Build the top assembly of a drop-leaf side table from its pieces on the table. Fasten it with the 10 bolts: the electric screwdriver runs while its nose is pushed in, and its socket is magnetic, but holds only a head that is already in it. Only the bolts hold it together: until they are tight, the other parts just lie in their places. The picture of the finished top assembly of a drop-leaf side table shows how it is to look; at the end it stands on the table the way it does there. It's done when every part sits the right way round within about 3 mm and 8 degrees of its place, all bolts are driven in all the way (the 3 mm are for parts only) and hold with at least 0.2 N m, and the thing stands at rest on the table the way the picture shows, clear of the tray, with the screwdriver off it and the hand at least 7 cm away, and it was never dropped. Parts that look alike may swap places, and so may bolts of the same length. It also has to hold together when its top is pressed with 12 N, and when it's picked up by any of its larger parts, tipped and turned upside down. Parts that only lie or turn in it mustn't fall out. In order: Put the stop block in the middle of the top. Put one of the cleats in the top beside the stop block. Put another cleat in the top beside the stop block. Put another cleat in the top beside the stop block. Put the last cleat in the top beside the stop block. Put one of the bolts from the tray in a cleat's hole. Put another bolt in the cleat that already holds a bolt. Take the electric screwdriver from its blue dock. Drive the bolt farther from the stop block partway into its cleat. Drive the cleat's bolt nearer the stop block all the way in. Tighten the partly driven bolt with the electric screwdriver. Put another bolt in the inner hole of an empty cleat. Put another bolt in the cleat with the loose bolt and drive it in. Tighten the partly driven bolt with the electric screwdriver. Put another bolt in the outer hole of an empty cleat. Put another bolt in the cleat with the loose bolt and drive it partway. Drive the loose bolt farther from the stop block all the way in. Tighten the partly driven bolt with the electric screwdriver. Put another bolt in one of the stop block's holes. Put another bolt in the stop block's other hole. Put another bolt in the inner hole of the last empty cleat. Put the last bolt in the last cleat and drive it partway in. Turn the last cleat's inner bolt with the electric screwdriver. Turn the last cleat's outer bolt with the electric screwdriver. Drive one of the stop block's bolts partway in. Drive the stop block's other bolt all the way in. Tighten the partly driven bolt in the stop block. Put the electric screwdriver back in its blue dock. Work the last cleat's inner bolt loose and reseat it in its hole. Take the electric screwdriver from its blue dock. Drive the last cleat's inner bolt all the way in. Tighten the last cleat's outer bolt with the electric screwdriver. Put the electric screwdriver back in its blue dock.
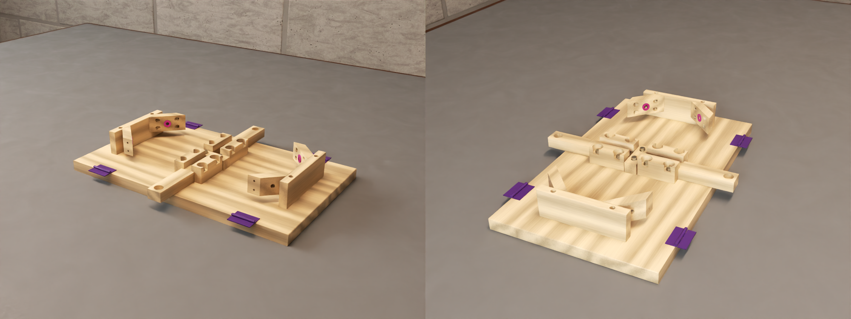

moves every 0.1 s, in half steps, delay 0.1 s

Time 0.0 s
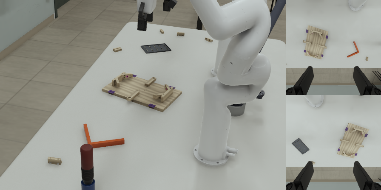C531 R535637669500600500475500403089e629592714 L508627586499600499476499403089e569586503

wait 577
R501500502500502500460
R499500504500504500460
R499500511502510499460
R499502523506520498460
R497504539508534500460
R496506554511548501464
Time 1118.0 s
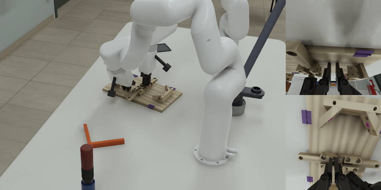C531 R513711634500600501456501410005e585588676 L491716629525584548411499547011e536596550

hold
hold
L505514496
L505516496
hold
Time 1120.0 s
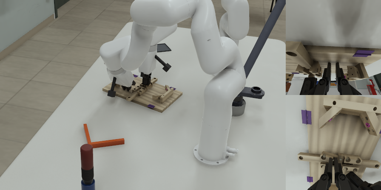C531 R513711634500600501456501410005e585588676 L491716629524584549412499547011e536596550

hold
hold
hold
hold
hold
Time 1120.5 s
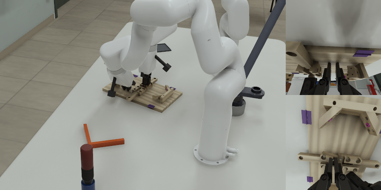C531 R513711634500600501456501410005e585588676 L491716629524584549412499547011e536596550

hold
hold
hold
hold
hold
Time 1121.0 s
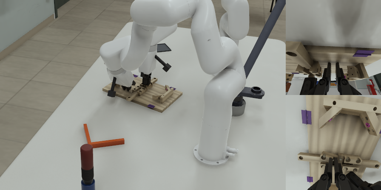C531 R513711634500600501456501410005e585588676 L491716629524584549412499547011e536596550

hold
hold
hold
hold
hold
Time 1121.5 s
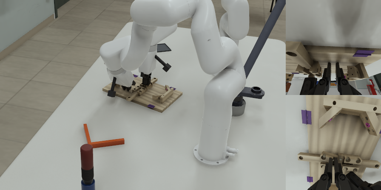C531 R513711634500600501456501410005e585588676 L491716629524584549412499547011e536596550

hold
hold
hold
hold
hold
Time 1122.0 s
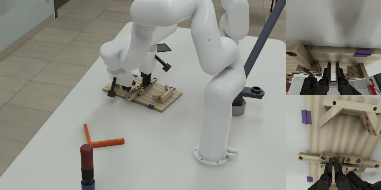C531 R513711634500600501456501410005e585588676 L491716629524584549412499547011e536596550

hold
hold
hold
hold
hold
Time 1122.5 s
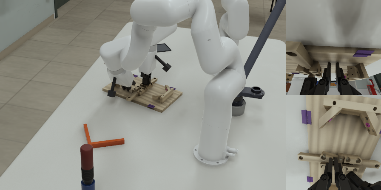C531 R513711634500600501456501410005e585588676 L491716629524584549412499547011e536596550

hold
hold
hold
hold
hold
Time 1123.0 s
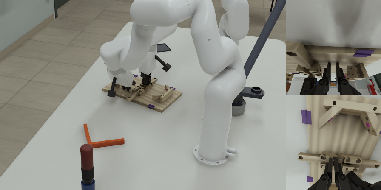C531 R513711634500600501456501410005e585588676 L491716629524584549412499547011e536596550

hold
hold
hold
hold
hold
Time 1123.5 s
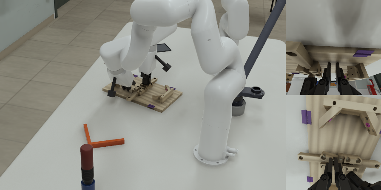C531 R513711634500600501456501410005e585588676 L491716629524584549412499547011e536596550

hold
hold
hold
hold
hold
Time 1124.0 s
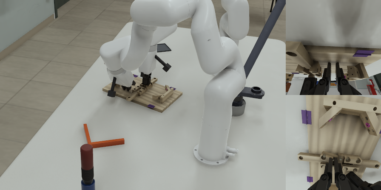C531 R513711634500600501456501410005e585588676 L491716629524584549412499547011e536596550

hold
hold
hold
hold
hold
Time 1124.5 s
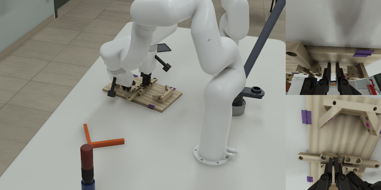C531 R513711634500600501456501410005e585588676 L491716629524584549412499547011e536596550

hold
hold
hold
hold
hold
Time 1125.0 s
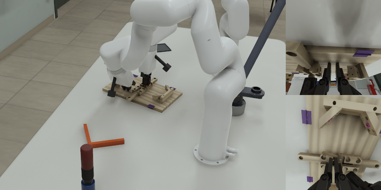C531 R513711634500600501456501410005e585588676 L491716629524584549412499547011e536596550

hold
hold
hold
hold
hold
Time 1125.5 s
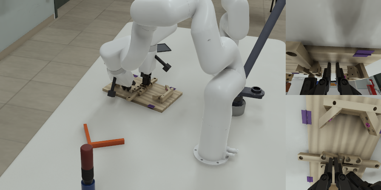C531 R513711634500600501456501410005e585588676 L491716629524584549412499547011e536596550

hold
hold
hold
hold
hold
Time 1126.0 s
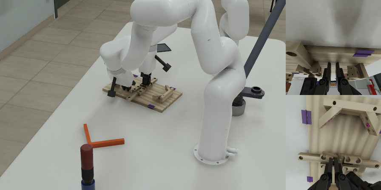C531 R513711634500600501456501410005e585588676 L491716629524584549412499547011e536596550

hold
hold
hold
hold
hold
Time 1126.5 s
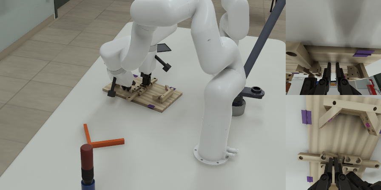C531 R513711634500600501456501410005e585588676 L491716629524584549412499547011e536596550

hold
hold
hold
hold
hold
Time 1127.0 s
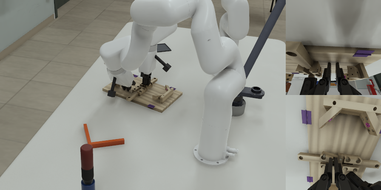C531 R513711634500600501456501410005e585588676 L491716629524584549412499547011e536596550

hold
hold
hold
hold
hold
